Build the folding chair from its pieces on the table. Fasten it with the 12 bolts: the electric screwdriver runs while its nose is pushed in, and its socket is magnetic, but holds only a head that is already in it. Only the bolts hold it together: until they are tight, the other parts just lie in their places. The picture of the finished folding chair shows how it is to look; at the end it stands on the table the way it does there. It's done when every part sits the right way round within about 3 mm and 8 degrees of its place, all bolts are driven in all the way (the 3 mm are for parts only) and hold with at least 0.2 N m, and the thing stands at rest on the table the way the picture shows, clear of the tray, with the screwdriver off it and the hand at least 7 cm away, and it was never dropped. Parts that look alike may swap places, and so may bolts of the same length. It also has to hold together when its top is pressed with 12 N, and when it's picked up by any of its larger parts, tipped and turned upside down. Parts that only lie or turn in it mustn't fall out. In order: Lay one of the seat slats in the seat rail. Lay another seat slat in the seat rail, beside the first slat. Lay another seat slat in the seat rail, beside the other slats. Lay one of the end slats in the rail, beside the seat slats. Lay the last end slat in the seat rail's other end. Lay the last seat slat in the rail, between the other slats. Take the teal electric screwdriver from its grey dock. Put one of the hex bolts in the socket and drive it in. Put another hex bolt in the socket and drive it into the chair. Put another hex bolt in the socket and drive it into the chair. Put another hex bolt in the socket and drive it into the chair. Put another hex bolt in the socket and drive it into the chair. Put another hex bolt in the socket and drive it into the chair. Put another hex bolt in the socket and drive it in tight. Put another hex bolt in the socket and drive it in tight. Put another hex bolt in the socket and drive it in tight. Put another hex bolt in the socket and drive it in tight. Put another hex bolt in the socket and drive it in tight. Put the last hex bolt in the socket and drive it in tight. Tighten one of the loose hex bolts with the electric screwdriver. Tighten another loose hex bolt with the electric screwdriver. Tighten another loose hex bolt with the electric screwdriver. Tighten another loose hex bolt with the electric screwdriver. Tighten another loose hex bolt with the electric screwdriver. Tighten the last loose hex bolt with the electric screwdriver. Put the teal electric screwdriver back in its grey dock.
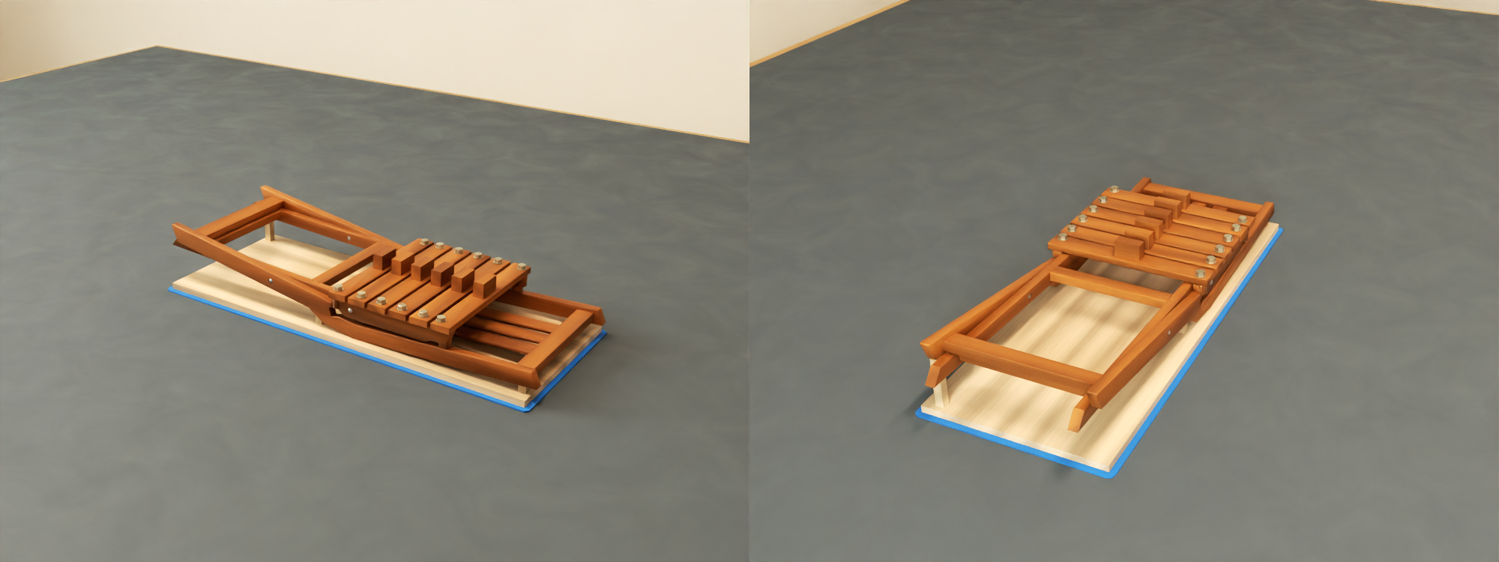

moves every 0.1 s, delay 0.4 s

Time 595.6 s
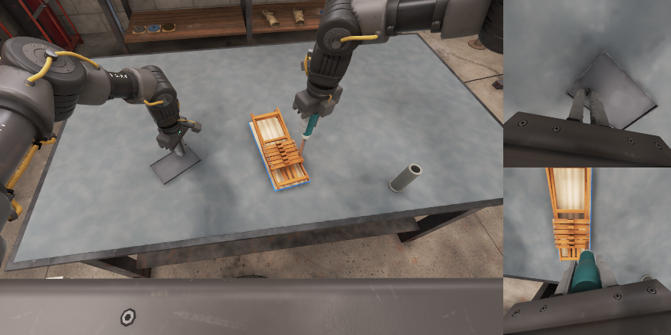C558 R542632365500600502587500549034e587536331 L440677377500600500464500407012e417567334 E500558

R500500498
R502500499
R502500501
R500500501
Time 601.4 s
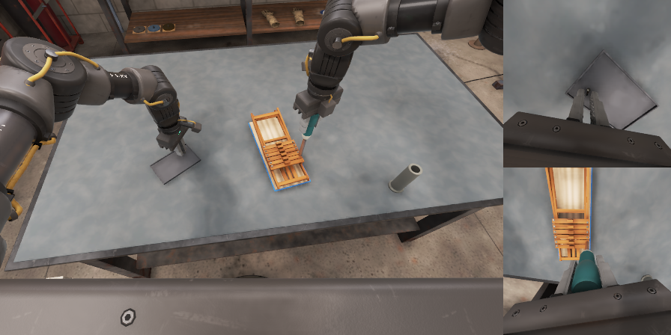C558 R543632365499600501587500549034e587537331 L440677377500600500464500407012e417568334 E500558

hold
hold
hold
hold
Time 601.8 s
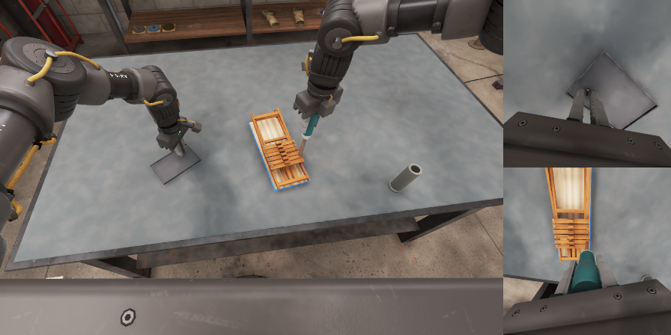C558 R543632365499600501587500549034e587537331 L440677377500600500464500407012e417568334 E500558

hold
hold
L500500500500500500488
R500502500
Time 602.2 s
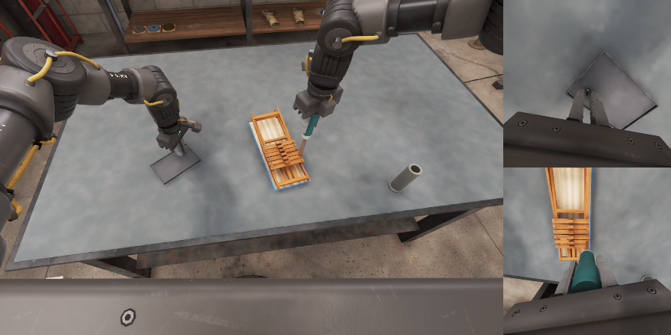C558 R543632365499600501587500549034e587537331 L440677377500600500464500407012e417568334 E500558

R500503500
R500505500
R500506500
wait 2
R500504500
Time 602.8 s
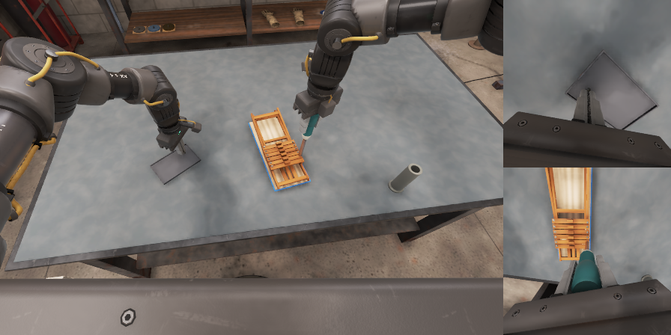C558 R543633365499600501587500549034e587537331 L440677377500600500464500407002e417568334 E500558

hold
L500495500
R500504500 L501488500501499499500
L509481498505494495500
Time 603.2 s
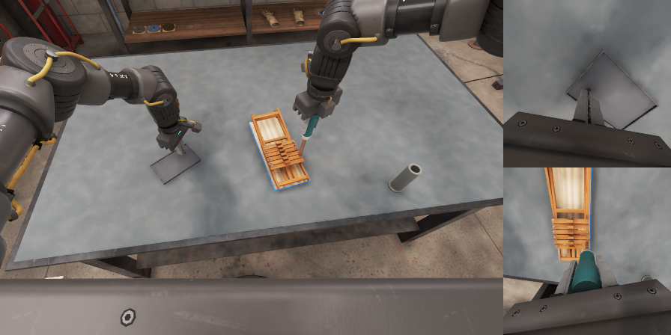C558 R543633365499600501587500549034e587538331 L440677377500600500464500407002e417568334 E500558

R500504500 L518478494509488489500
L529480487513483483500
R499504500 L536483482515480479500
L543488479515479475500
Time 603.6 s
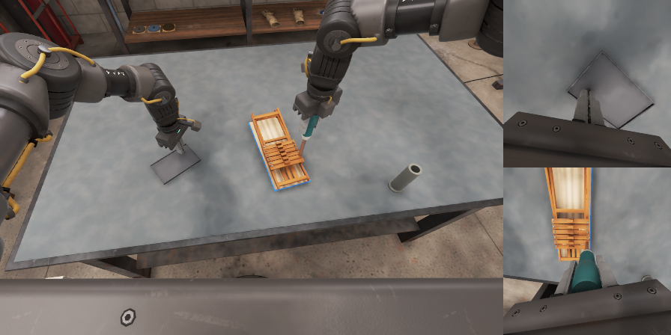C558 R543633365499600501587500549034e587538331 L441673377502600502466503406002e414564334 E500558

R500504500 L547491480514479473500
L549495480512479472500
L550497481511480471500
L551498480510482470500
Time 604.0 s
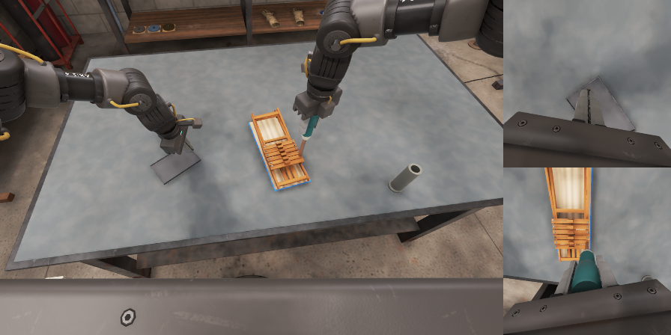C558 R543634365500600501587499549034e587538331 L454666371524594524494526404002e395564327 E500558

L551497479509483468500
L552497479508485467500
R500504500 L551498481507486466500
L549498483506488466500
